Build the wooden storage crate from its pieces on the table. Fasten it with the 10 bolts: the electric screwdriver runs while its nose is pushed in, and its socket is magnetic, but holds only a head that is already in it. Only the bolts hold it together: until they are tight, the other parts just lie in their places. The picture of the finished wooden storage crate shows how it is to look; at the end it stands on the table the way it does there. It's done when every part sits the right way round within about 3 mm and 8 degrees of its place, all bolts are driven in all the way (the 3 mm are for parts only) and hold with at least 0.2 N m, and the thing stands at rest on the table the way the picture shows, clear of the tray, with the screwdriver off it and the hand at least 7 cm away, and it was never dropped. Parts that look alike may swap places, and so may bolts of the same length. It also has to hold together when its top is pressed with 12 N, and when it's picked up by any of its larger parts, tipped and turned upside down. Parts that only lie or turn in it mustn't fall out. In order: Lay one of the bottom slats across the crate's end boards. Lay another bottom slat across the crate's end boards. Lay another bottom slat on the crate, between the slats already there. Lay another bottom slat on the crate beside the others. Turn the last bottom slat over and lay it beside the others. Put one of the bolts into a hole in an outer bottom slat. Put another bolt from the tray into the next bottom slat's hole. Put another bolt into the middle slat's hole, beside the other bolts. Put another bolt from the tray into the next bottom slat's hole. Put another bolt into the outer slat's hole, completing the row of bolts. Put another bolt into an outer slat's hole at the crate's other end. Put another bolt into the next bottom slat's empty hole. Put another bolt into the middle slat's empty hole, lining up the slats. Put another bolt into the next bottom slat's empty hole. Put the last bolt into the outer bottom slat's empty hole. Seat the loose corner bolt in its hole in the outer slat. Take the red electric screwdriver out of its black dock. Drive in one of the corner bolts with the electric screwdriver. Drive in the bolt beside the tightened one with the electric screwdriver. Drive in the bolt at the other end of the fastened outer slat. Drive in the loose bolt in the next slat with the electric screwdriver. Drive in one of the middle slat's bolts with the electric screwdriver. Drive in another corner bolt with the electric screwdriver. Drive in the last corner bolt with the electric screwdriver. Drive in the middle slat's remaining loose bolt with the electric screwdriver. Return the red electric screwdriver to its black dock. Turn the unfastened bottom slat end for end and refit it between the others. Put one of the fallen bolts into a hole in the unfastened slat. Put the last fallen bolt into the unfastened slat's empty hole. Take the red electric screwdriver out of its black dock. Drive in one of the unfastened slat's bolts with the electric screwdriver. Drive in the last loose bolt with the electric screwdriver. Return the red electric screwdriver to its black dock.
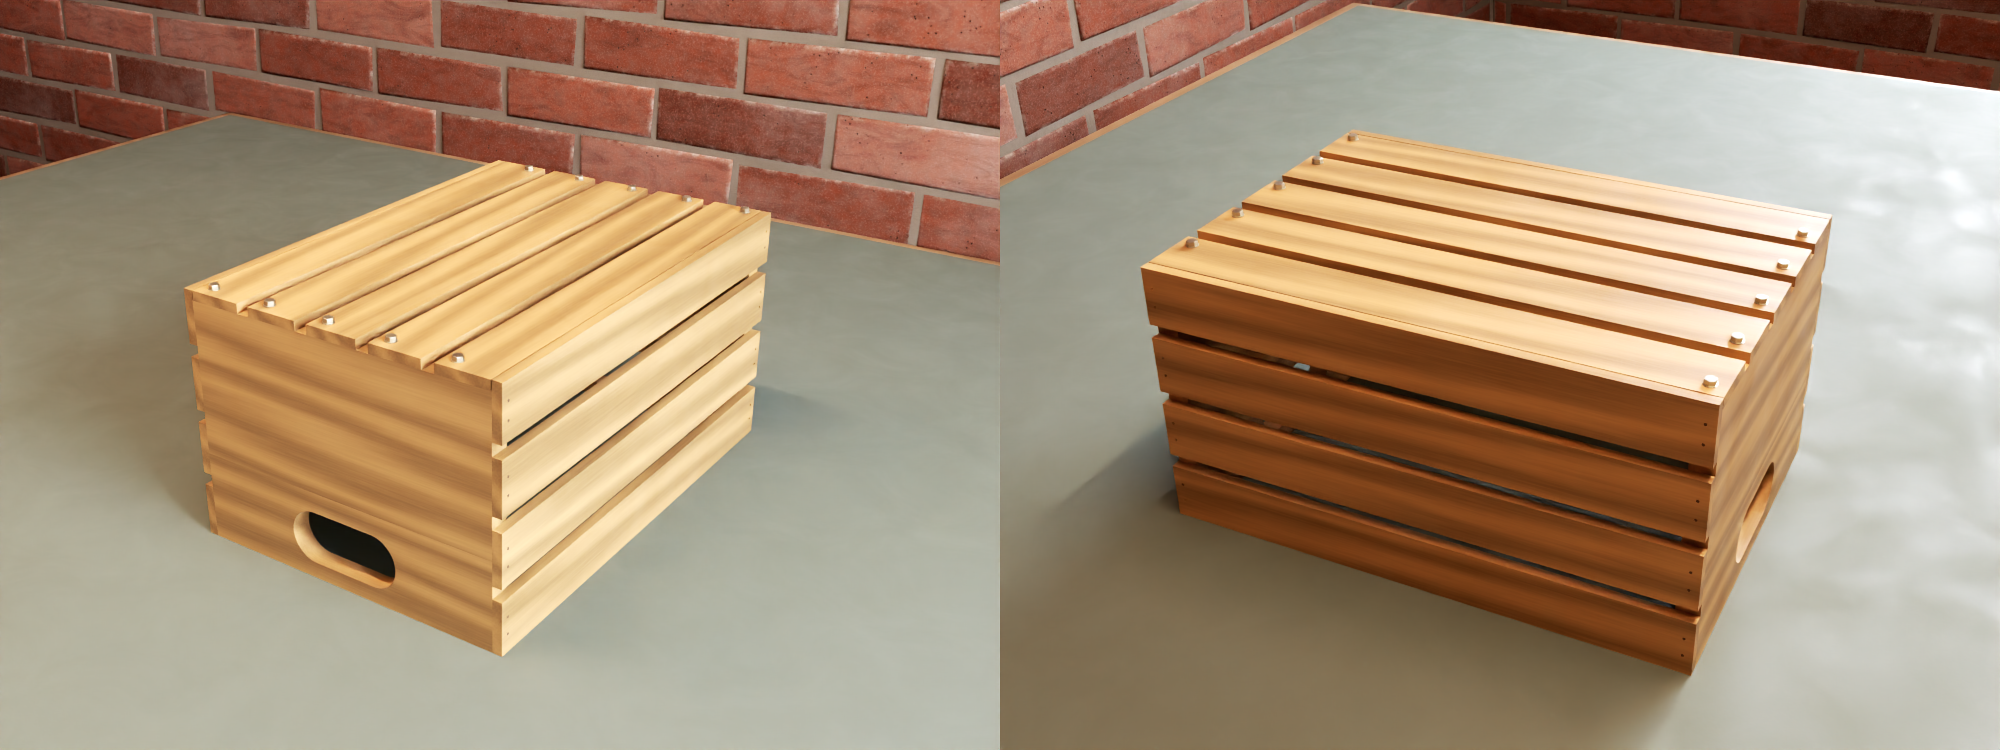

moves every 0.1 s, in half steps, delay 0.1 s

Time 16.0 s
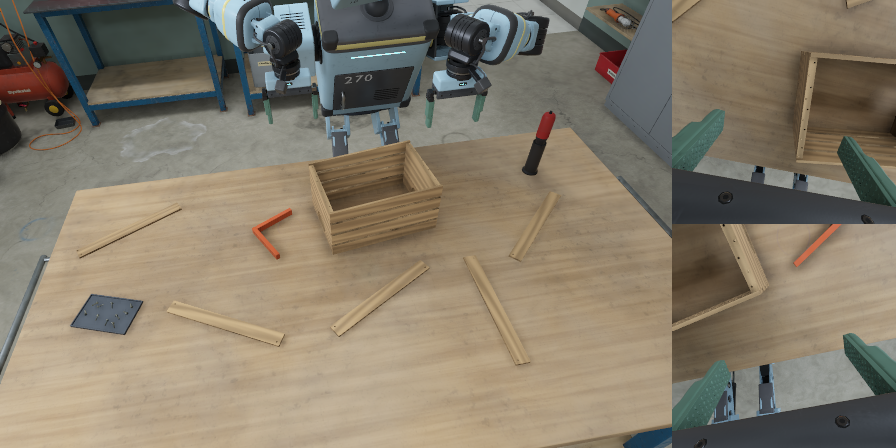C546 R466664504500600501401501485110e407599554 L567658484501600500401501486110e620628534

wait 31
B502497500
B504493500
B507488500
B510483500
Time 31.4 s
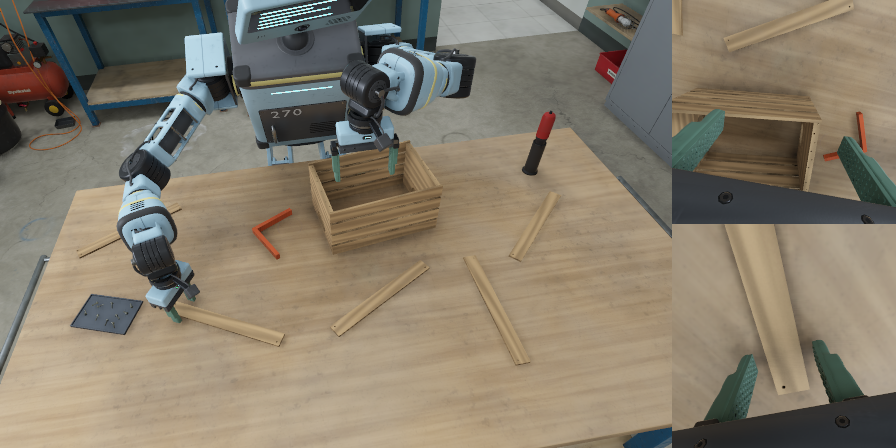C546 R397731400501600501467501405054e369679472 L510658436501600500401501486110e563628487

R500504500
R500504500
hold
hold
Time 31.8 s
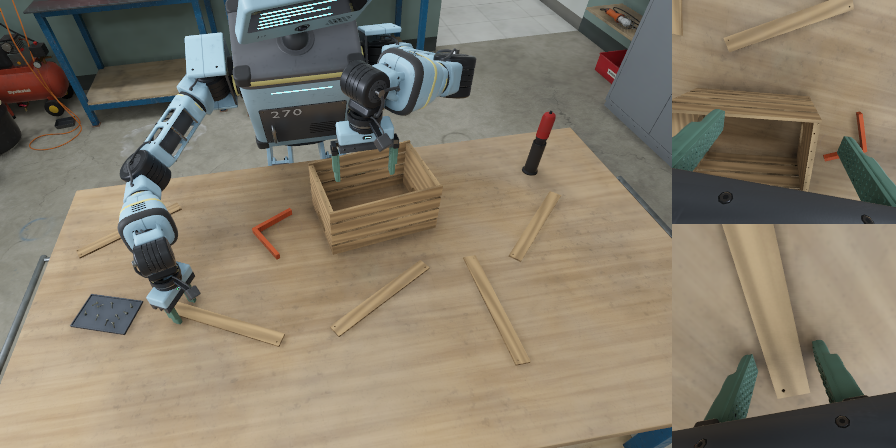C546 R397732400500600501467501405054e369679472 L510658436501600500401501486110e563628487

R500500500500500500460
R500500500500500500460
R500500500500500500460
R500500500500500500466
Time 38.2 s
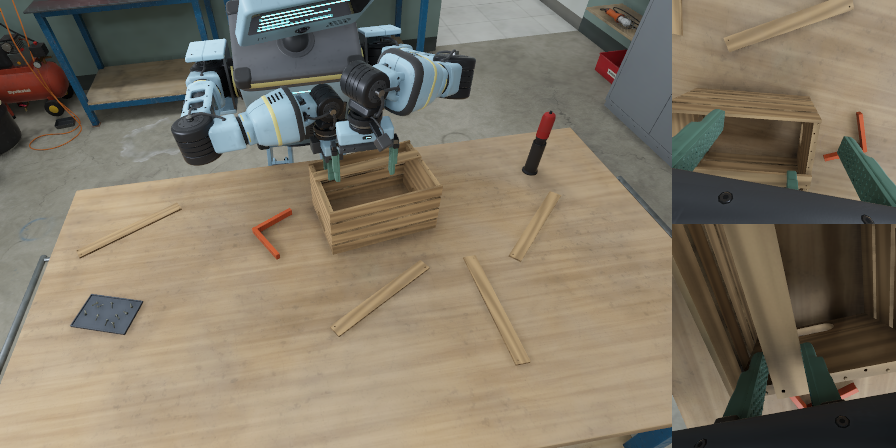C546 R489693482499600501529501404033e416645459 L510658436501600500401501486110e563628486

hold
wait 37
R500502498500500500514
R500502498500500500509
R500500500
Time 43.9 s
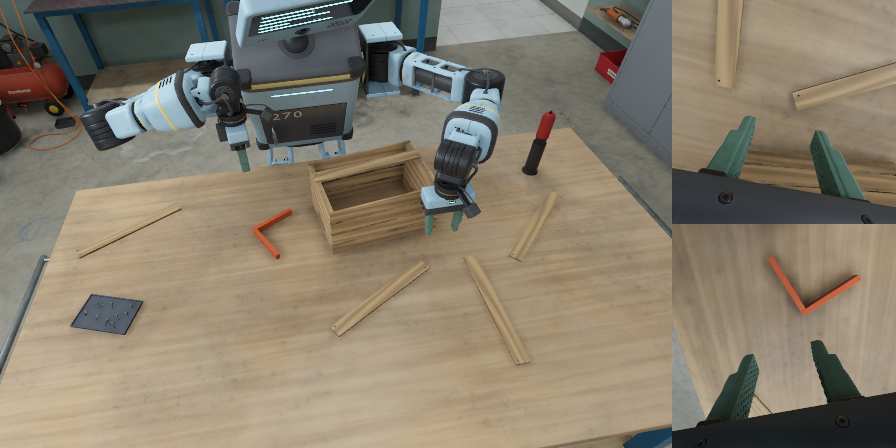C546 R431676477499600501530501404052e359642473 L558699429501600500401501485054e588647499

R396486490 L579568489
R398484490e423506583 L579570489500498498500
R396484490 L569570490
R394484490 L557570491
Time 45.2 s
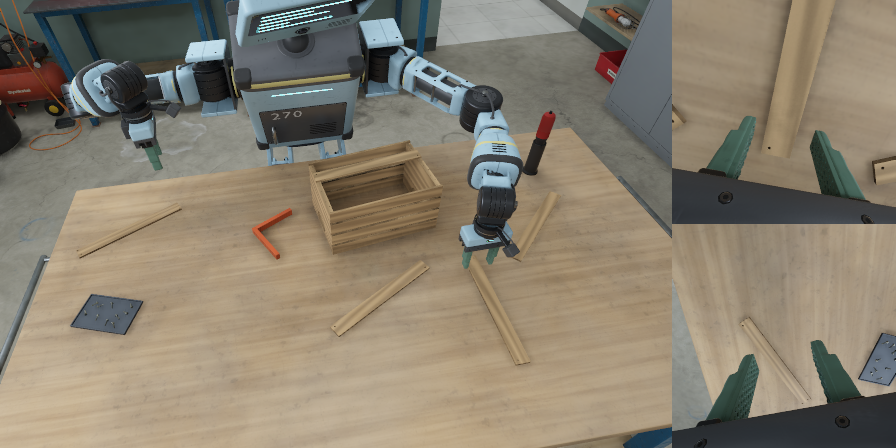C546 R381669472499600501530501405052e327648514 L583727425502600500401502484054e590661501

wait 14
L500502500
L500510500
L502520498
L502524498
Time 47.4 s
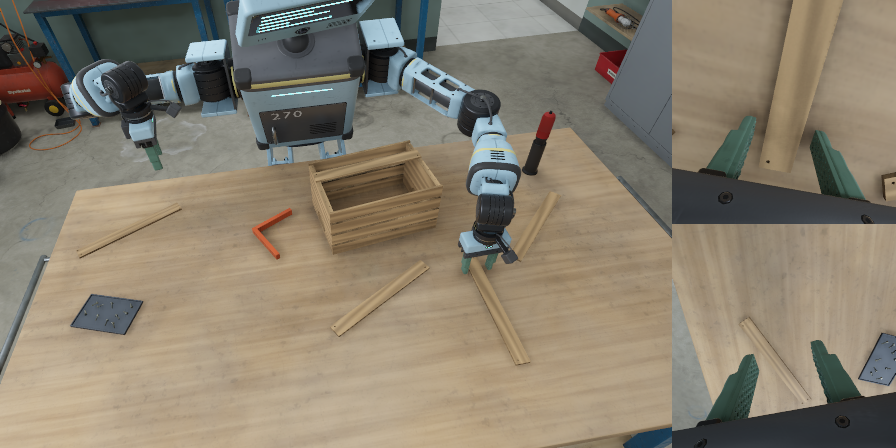C546 R381669472499600501530501404052e327648514 L583732425501600500401501484054e588663500

L500504500
L500502500
L500502500500498500460
L500500500500498500460
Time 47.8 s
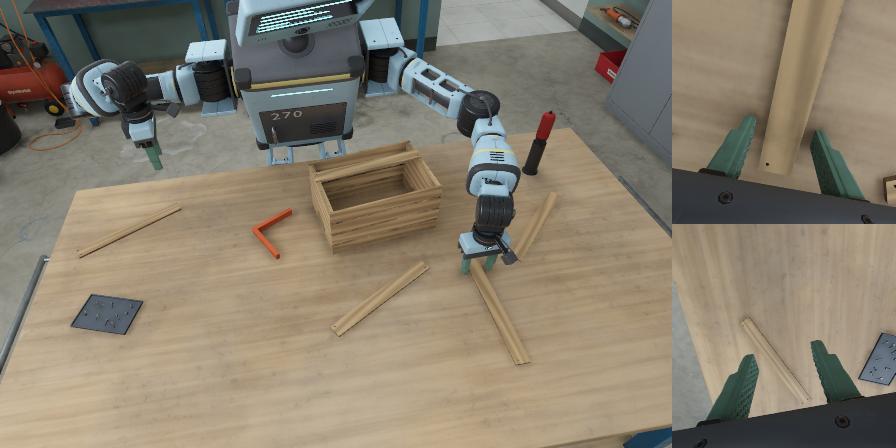C546 R381669472499600501530501404052e327648514 L583733425501600500401502484054e588664500

L500500500500500500460
L500500500500500500466
hold
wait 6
L500490500
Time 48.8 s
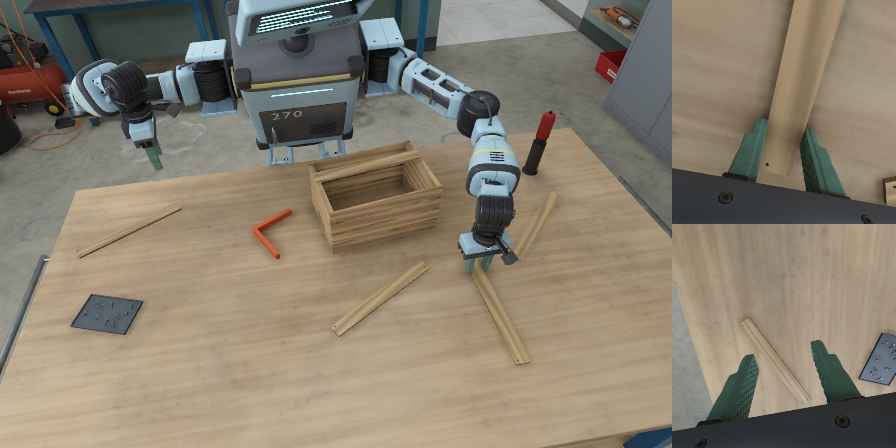C546 R381669472499600501530501404052e327648514 L583733425501600500401501483032e588664500

L500470500500502500500
L496444504500506500500
L488420516500514500500
L479408531500524500500e529454527
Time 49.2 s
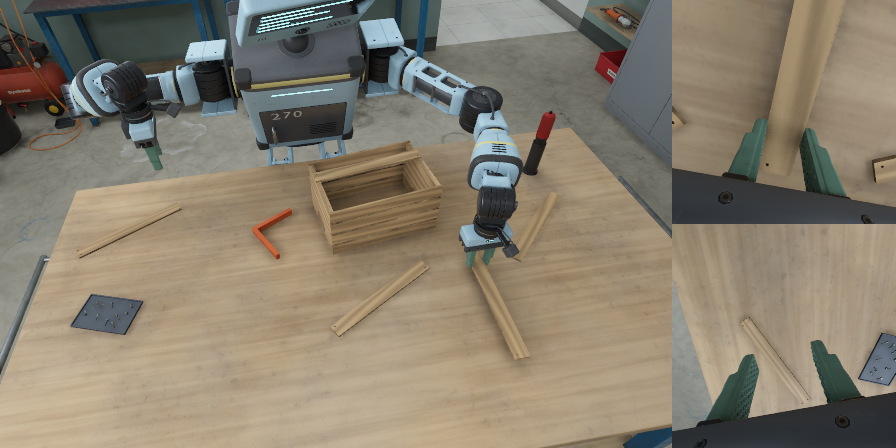C546 R381669472499600501530501404052e327648514 L582724425502600500401502487032e589661501

L471408542500534502500
L467412548500538502500
L466412550500540500500
L464412553502542500500
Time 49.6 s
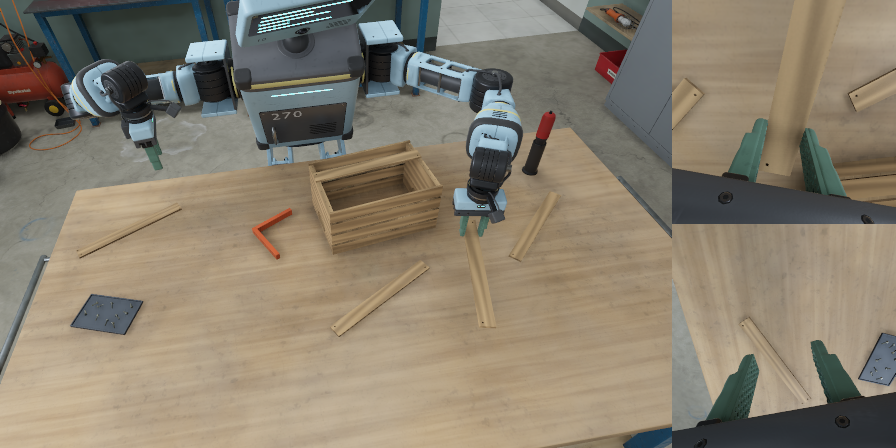C546 R381669472499600501530501404052e327648514 L576704435501600499401501512032e596652508

L464412557502544502500e517464528
L463422559502546502500
L459440563500550500500
L457462565500552500500
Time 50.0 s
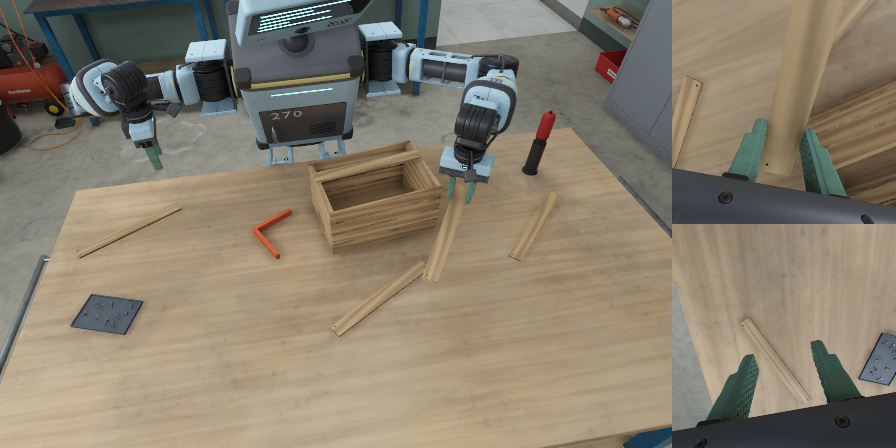C546 R381669472499600501530501404052e327648514 L567686447501600499411501545032e600645515

L458478567502552502500
L455490566502552502500
L455496566502552500500e511496523
Re498496502 L455500566502552500500
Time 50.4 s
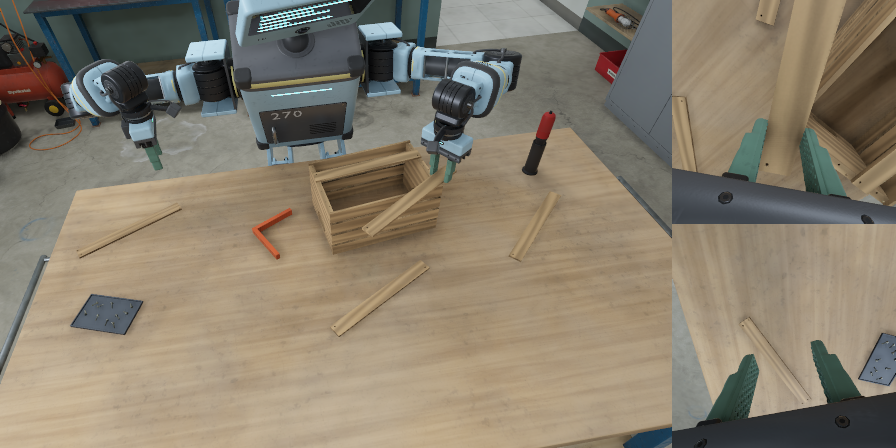C546 R381669472499600501530501404052e327648514 L558682462501600499436501576032e604644520

L455502566500552502500
L463510559500546502500
L475532541502532502500
L486540522502518502500
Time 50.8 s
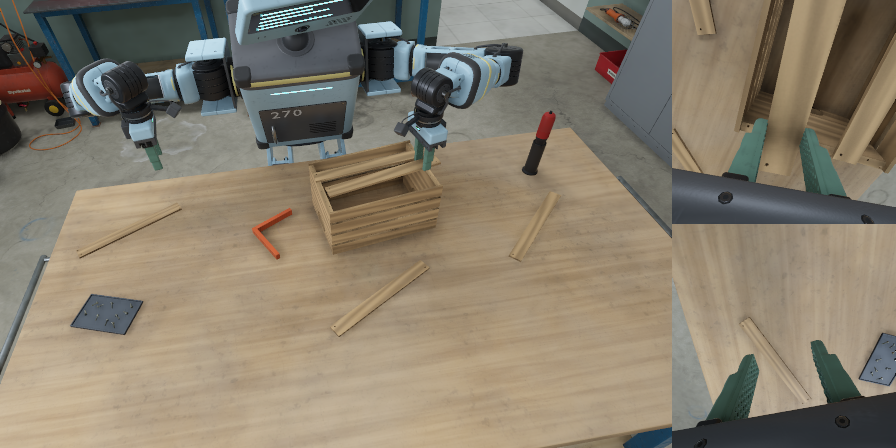C546 R381669472499600501530502405052e326647514 L549683475501600499467501594032e606643525

L495538509
L498526502
hold
hold
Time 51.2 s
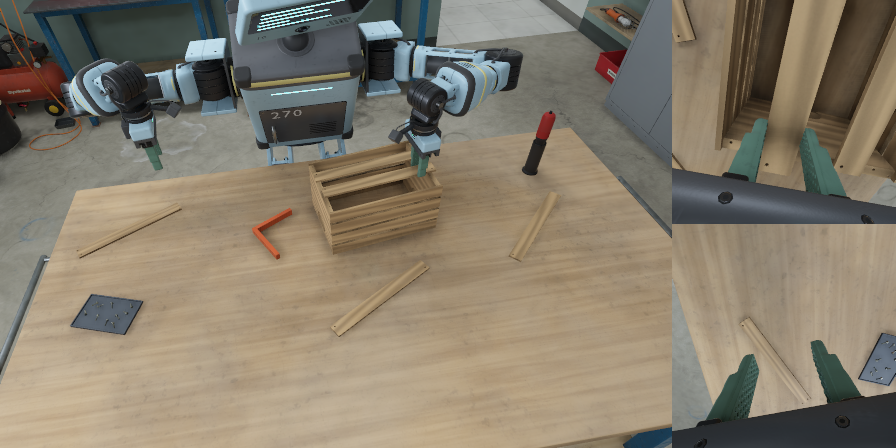C546 R381669472499600501530501404052e327647515 L548690477500600500472500596032e606646526

hold
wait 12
L500502500
L498508498500500498500
L498510498500500496500
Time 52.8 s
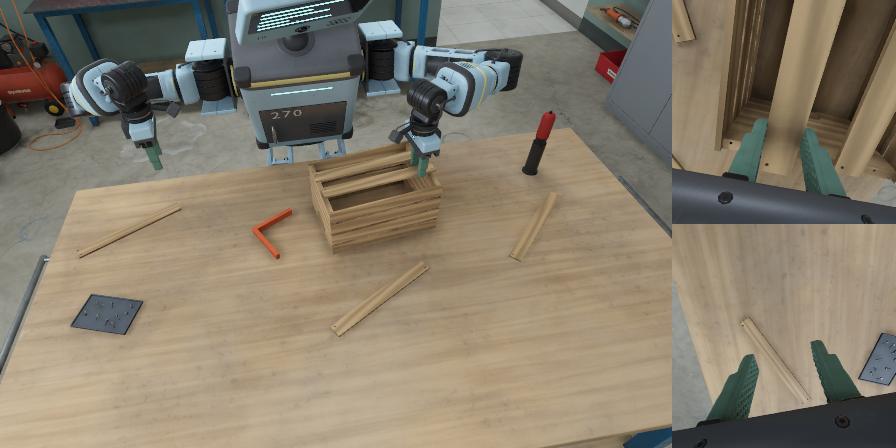C546 R381669472499600501530501404052e327647514 L548691477500600500471500596032e607646526

L498510500
L500508500
L500508500
L500506500
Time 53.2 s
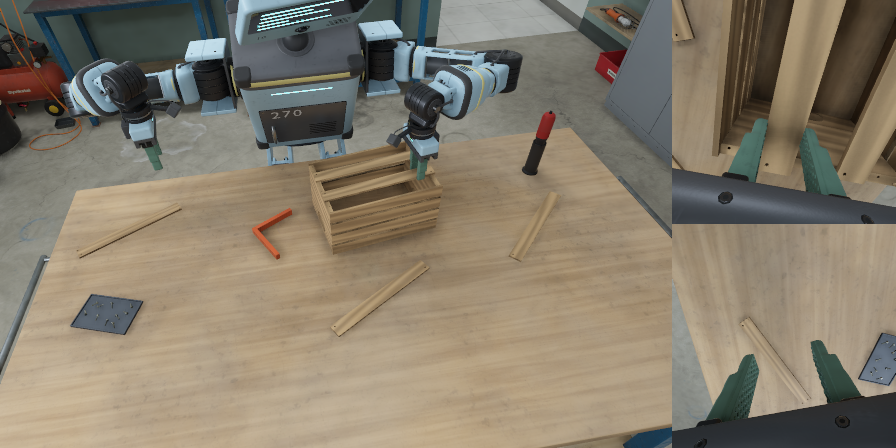C546 R381669472499600501530501404052e327647514 L548693477502600500472501596032e606647525

L500504500
L500504502
hold
L500502500
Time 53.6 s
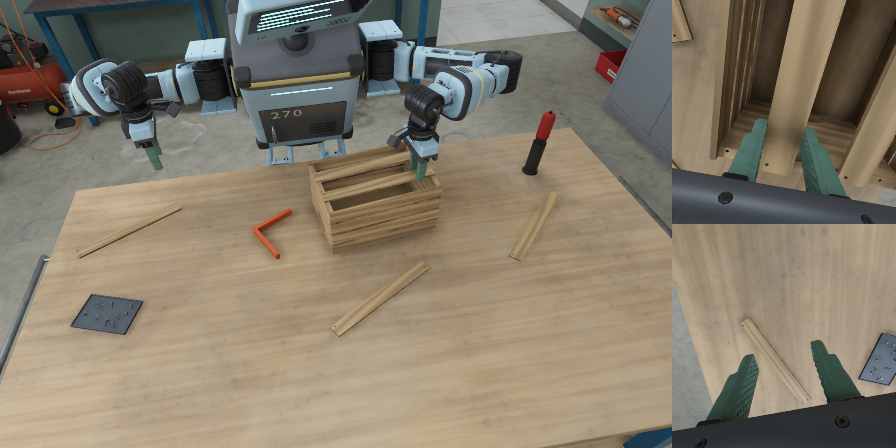C546 R381669472499600501530501404052e327647515 L547694477501600499471501596032e606648525

L500502500502502498500
hold
L500500500
hold
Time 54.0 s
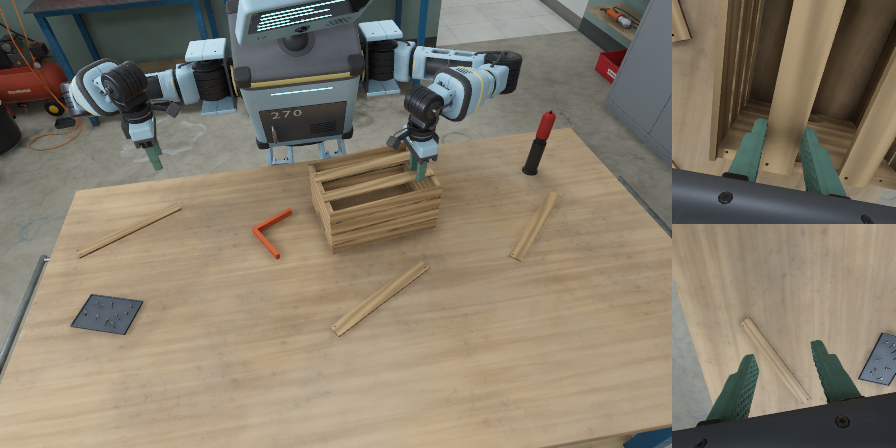C546 R381669472499600501530501404052e327647514 L547694477502600500472501596032e606648525

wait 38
L500500500500500500514
L500500500500500500509
hold
hold
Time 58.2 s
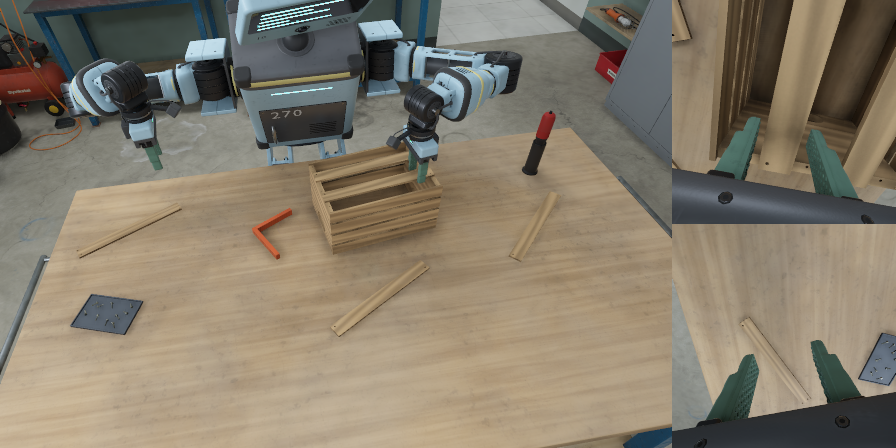C546 R381669472499600501530501404052e327647514 L547694477502600500472501596041e606648525

L500494500
L502474500
L511456495500498500500
L538452479500490500500
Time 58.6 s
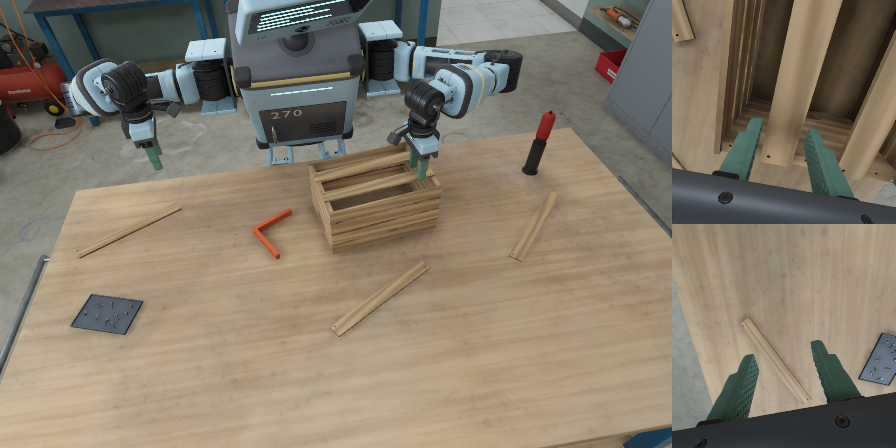C546 R381669472499600501530501404052e327647514 L548690477502600500472501596041e606647525

L566460464500482500512
L584480458500478500500
L591500455498478500500
L593518453498478500500
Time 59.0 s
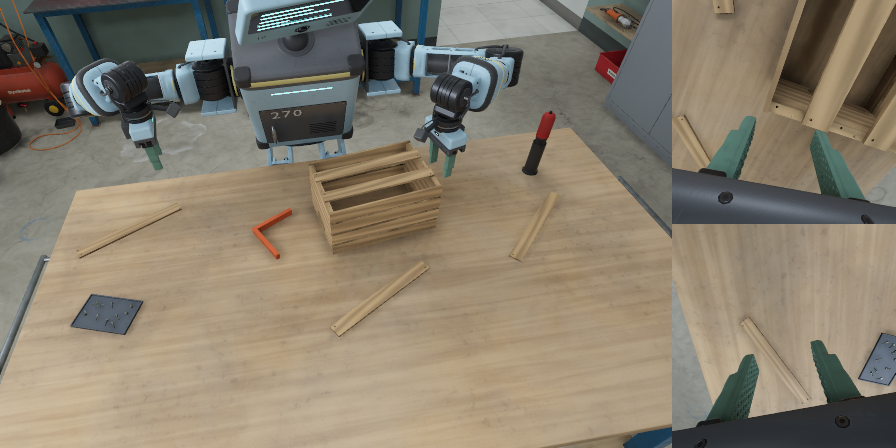C546 R381669472499600501530501404052e326647514 L560683470502600500461500592053e607645528

L589530453500478500500
L585544456500478500500
L582554458498480500500e502510502
L578560461498480498500
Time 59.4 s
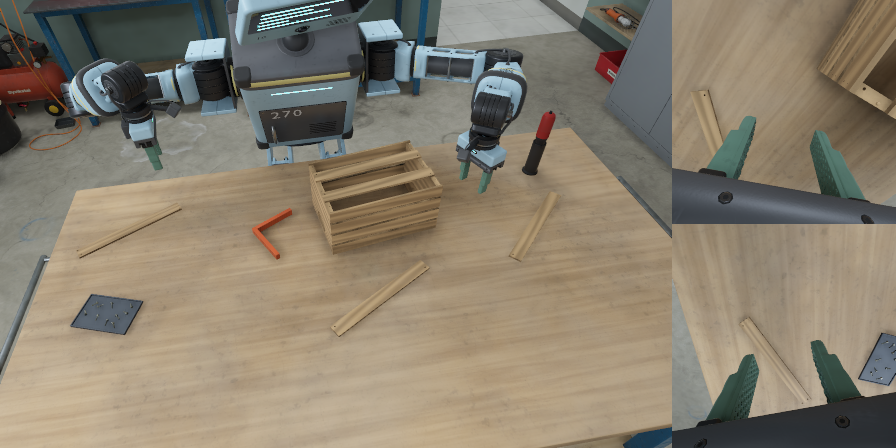C546 R381669472499600501530501404052e326647515 L583691459501600500444500583053e608649530

L576562463498480498500
L574566461498482500500
L576568461500482500500
L576568459500482498500
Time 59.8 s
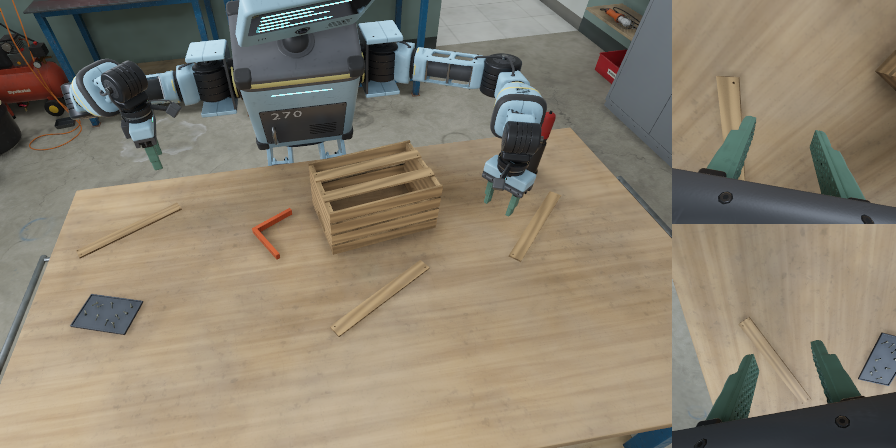C546 R381669472499600501530501404052e327648514 L600705451500600500433500574053e608652528

L572568459498482498500
L565568466498484498500
L553566474498486498500
L530556484e485516476
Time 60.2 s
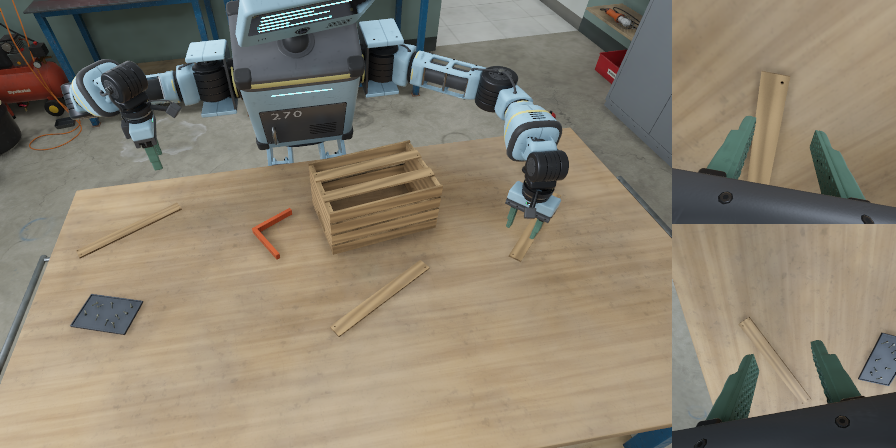C546 R381669472499600501530501404052e327648514 L615719443501600500424500565053e604657520

L509540495
L500520500
L498508500500500500500
L500500498
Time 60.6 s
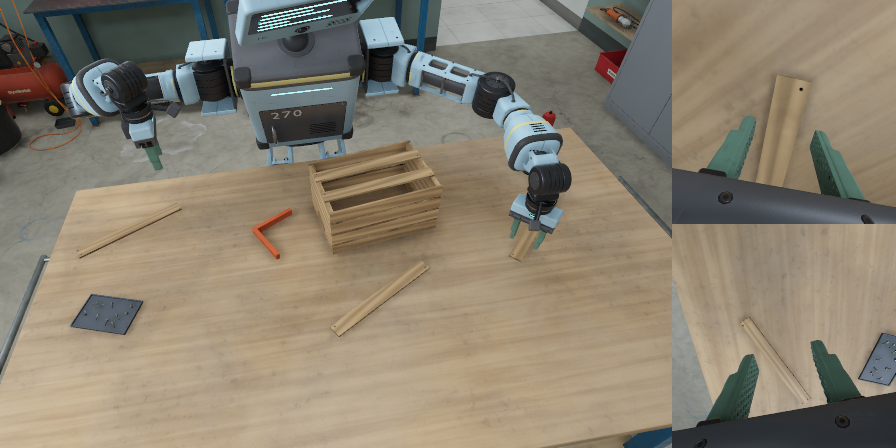C546 R381669472499600501530501405052e327648514 L618726442501600500423501563053e602660517

hold
hold
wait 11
L500502500
L500510500
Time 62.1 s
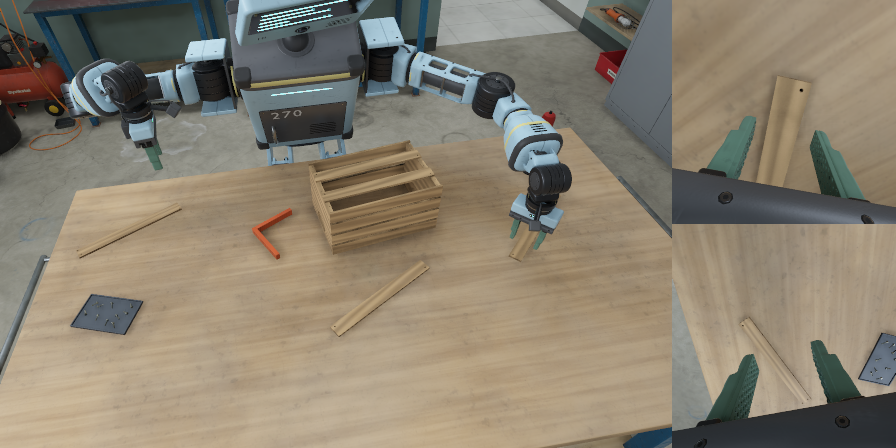C546 R381669472499600501530501404052e327648514 L618726442501600500423501563053e601660516

L498520500500498500500
L498524498
L498522498
L500516498
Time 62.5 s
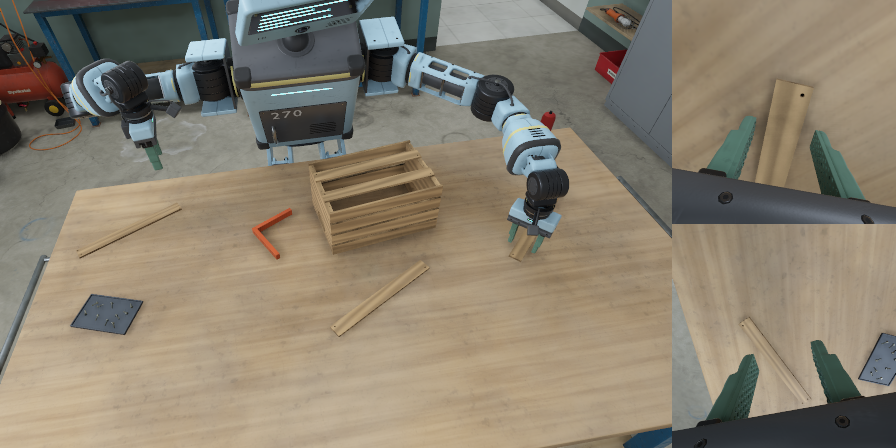C546 R381669472499600501530501404052e327648514 L617730442501600500422501563053e601662516

L500510500
L500506500
L500504500
hold
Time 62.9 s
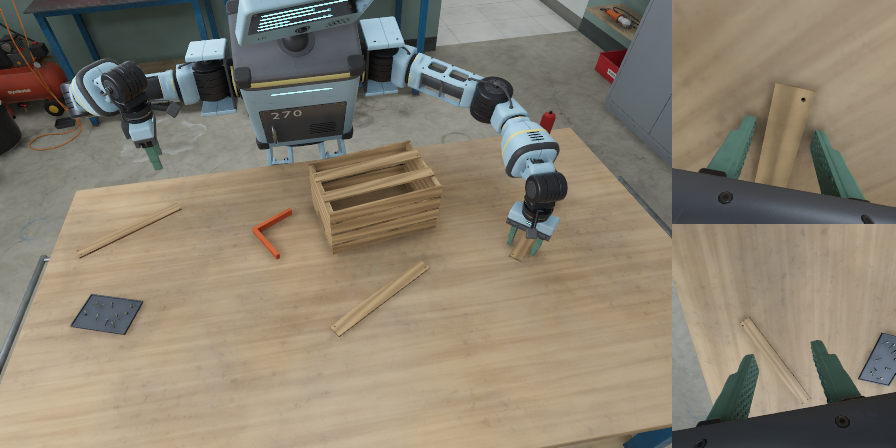C546 R381669472499600501530501404052e327648514 L617733442501600500422501563053e601663515

hold
L500500500500500500460
L500500500500500500460
L500500500500500500460
L500500500500500500462
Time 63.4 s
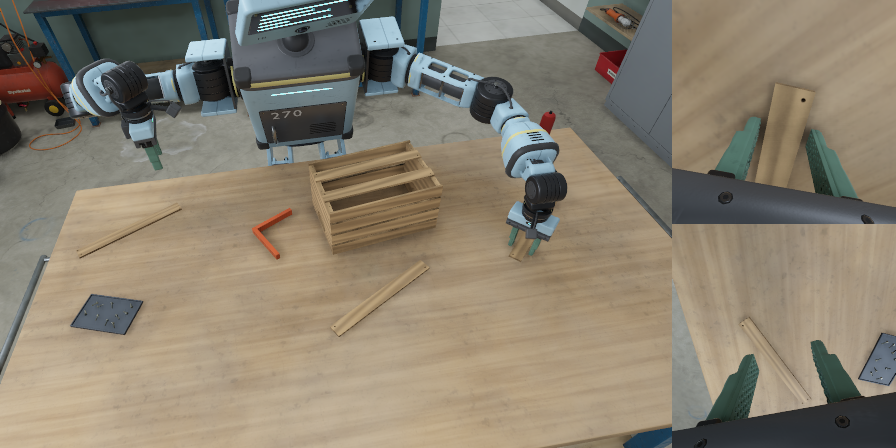C546 R381669472499600501530501404052e327648514 L617733442501600500422501563045e600663515

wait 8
L500498500
L500482500
L496460500
L480438504500502500500
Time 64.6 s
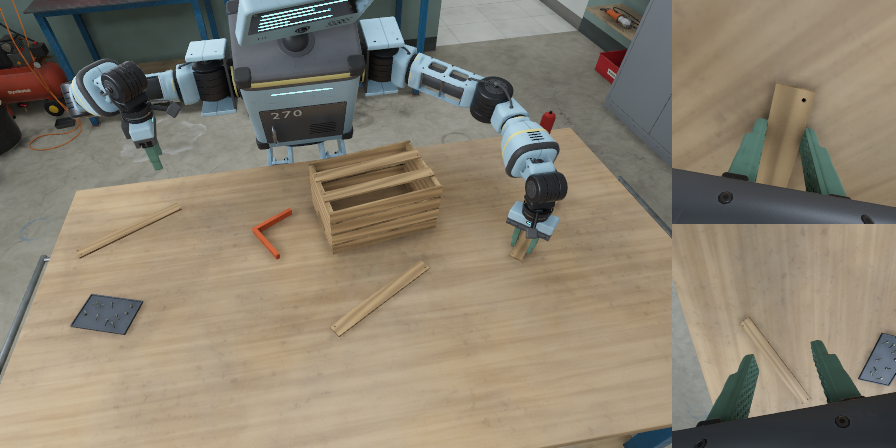C546 R381669472499600501530501404052e327648514 L617732442501600500422501563033e601662516

L459424509500506500500
L439428515500508500500
L424436519502510500500e515470522
Re500500502 L418440520502512500500
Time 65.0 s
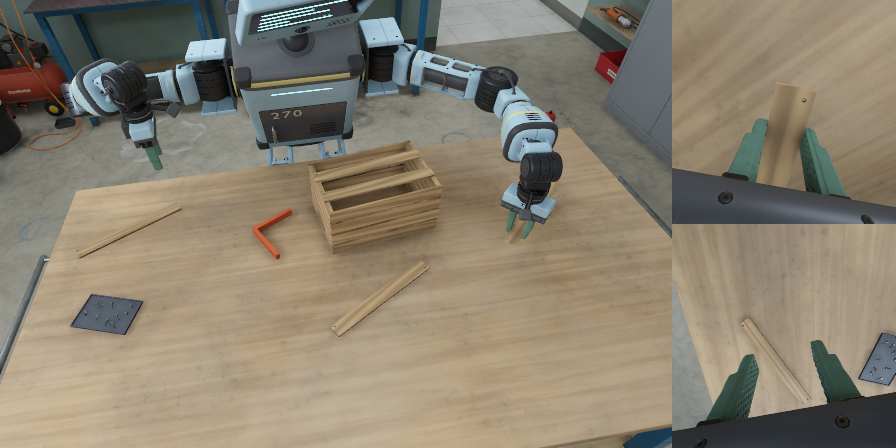C546 R381669472499600501530501404052e327648514 L609716444501600499424502565033e604657521

L416442522502512502500e505480511
L414440520500512502500
L414446524502512502500
L416440520500512502500
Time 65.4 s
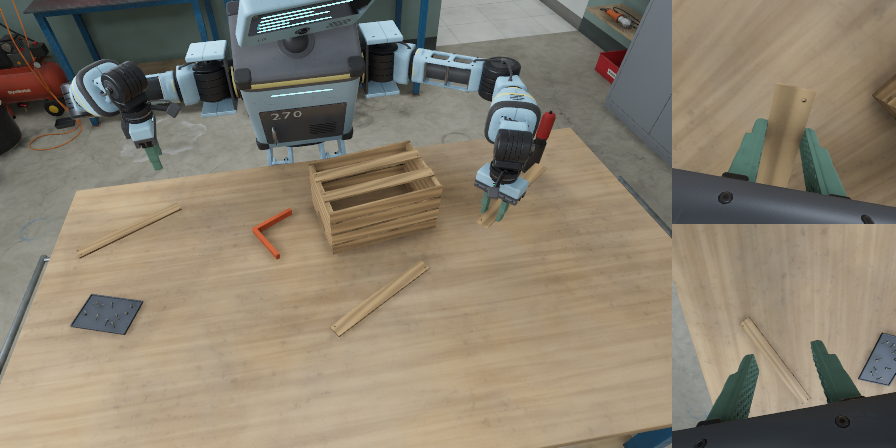C546 R381669472499600501530502404052e327648514 L590704448501600499430502572032e606652524

L416444520502512500500
L414446520502514500500e490476481
L410452521500514502500
L408462521500512502500
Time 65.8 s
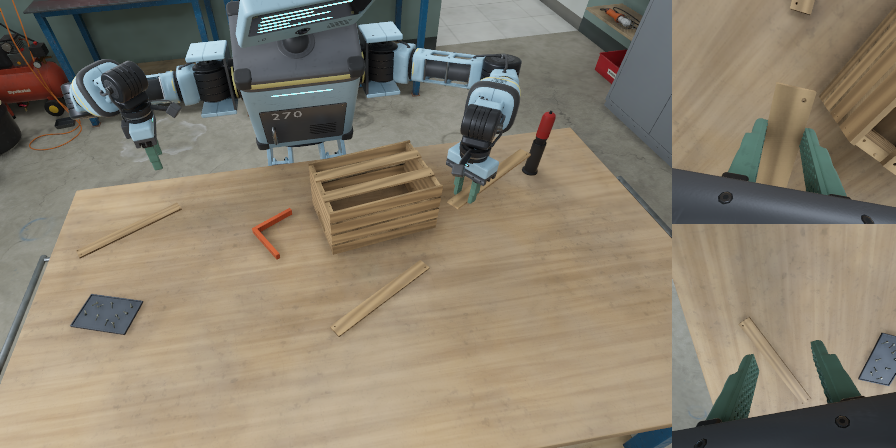C546 R381669472499600501530501404052e327648514 L572691452501600499438502578032e604648521

L404470521502514500500
L400480522502514500500
L398490522500514502500e471486459
L400496524500514502500
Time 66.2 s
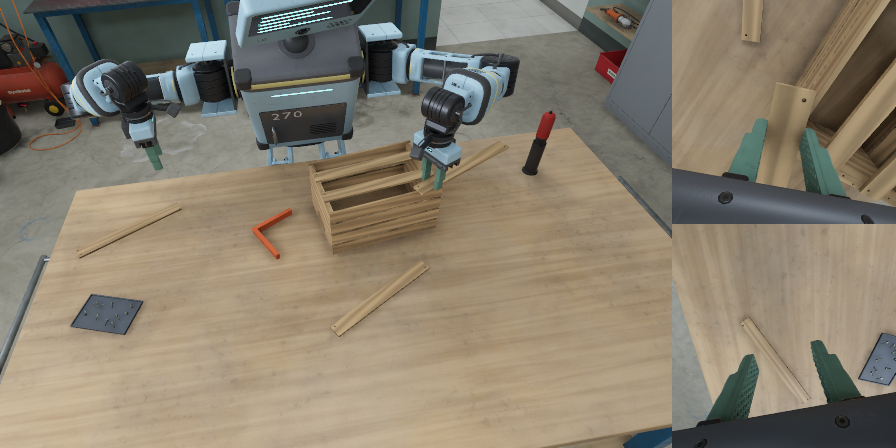C546 R381669472499600501530501404052e327648514 L550684457501600499446501584032e600645514

L400500526500514500500
L398502524502514500500
L398500522500516500500e450486447
L398500524500516500500
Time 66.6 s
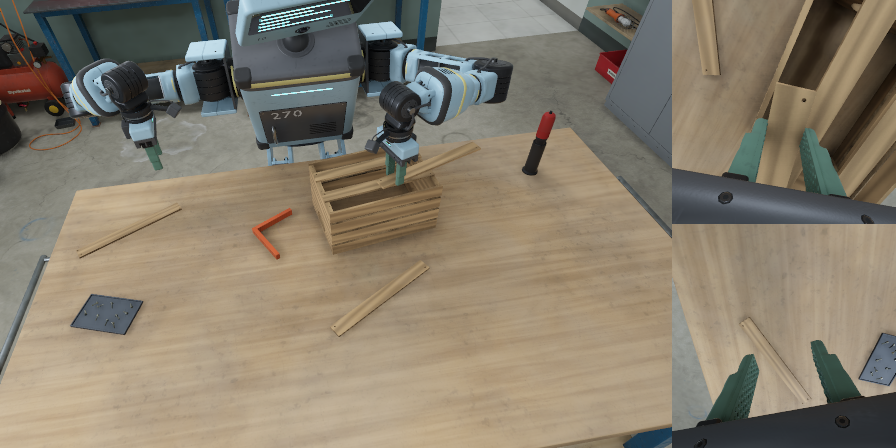C546 R381669472499600501530502404052e327648514 L528684463501600499455501589032e592643504

L398500526500514502500
L400500526500514502500
L402500524500514500500e428486452
L418512520500510500500
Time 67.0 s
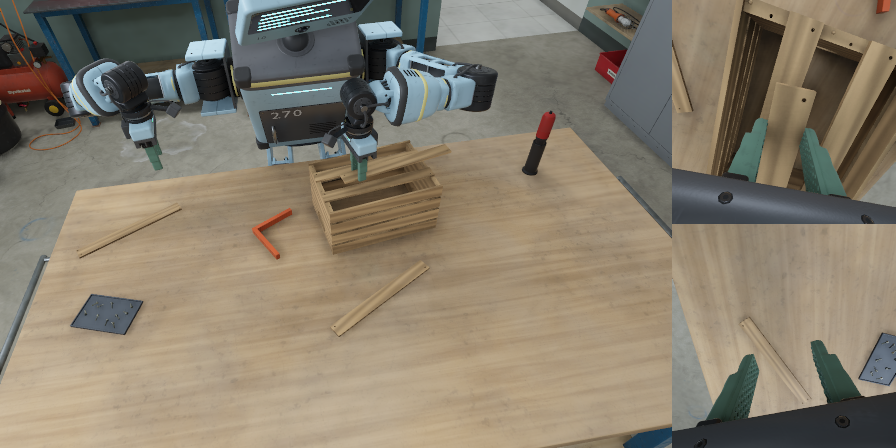C546 R381669472499600501530501404052e327647515 L505684468500600499466501594032e578640492

L441528513500508500500
L471534507
L492528503
L500518500
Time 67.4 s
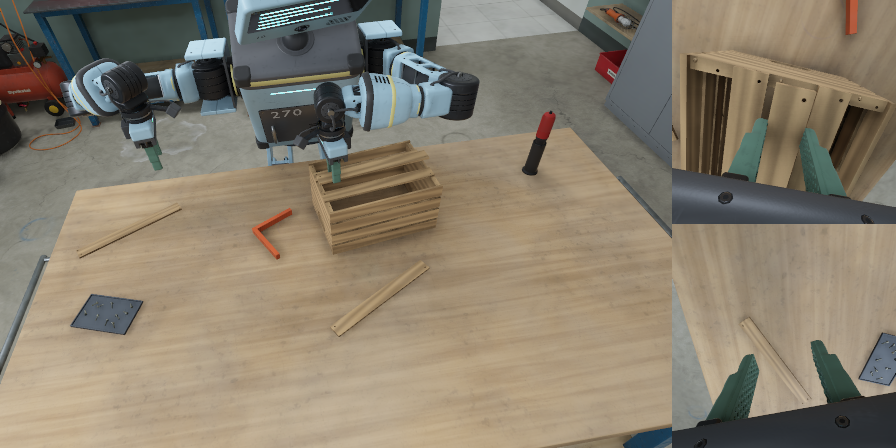C546 R381669472499600501530501404052e326647515 L492688471501600499472501596032e567641485

hold
hold
hold
hold
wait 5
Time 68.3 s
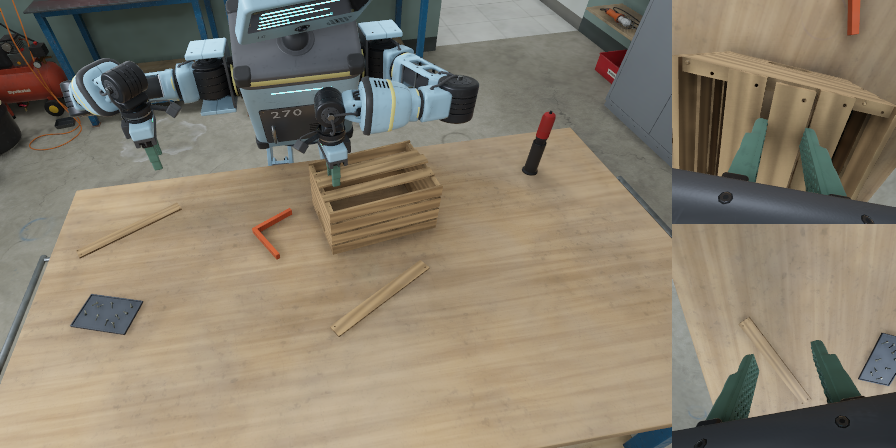C546 R381669472499600501530501404052e326647515 L492691471500600499472501596032e567642485

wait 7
L500502500500500502500
L500506500
L502508500500500504500
L502508500
L500506500
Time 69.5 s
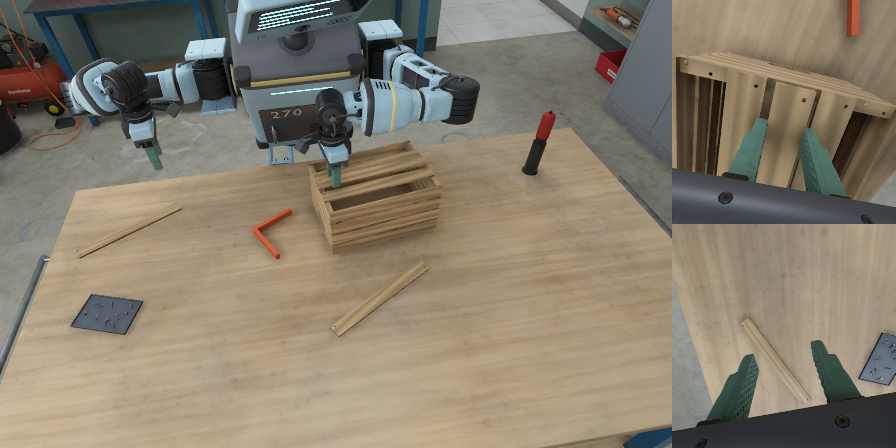C546 R381669472499600501530501404052e326647515 L492692471499600499472501596032e569643486

L500506500
hold
L500502500
hold
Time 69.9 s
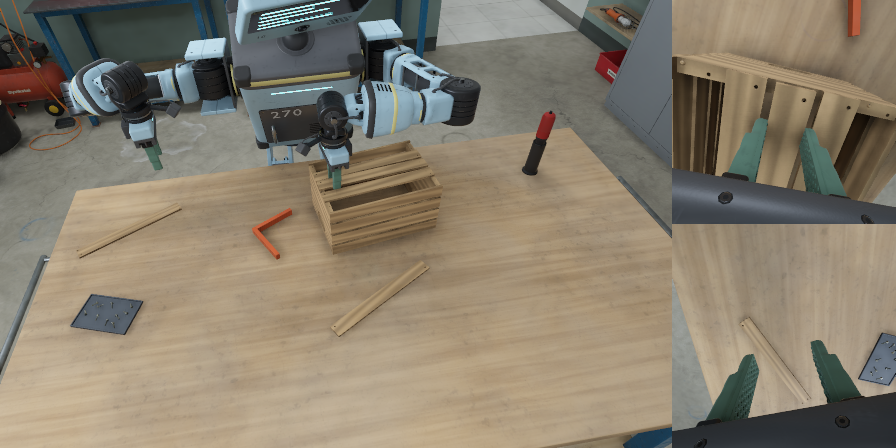C546 R381669472499600501530501404052e326647515 L492693471498600499472500596032e569644486

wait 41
L500500500500500500514
L500500500500500500509
hold
L500488500
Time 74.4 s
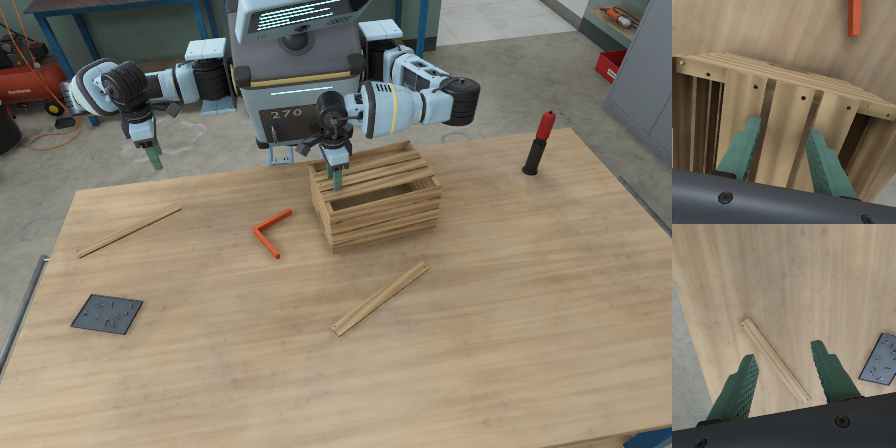C546 R381669472499600501530501404052e326647515 L492693471498600499472500596041e569644486

L502468498
L518462482500496500500
L543468459500490500512e526480517
L562478442500486500500
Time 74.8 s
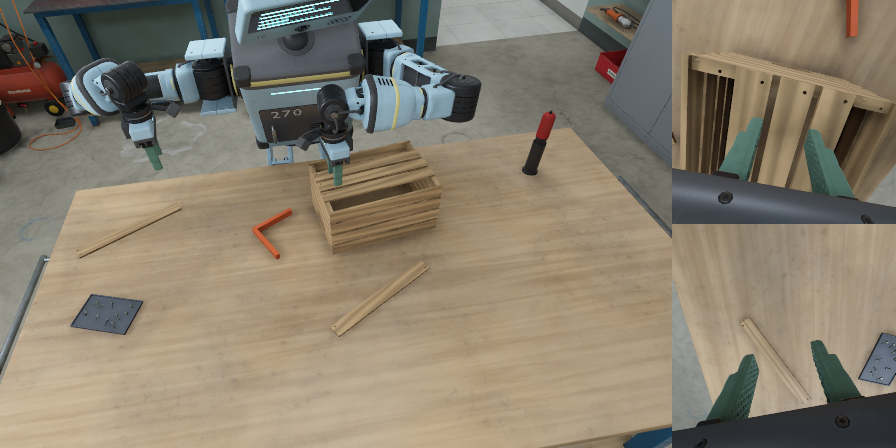C546 R381669472499600501530501404052e326647515 L492689470498600499471500596041e570642486

L569490434500486500500
L571500431500486498500
L572504429500484498500
L571512431500484498500
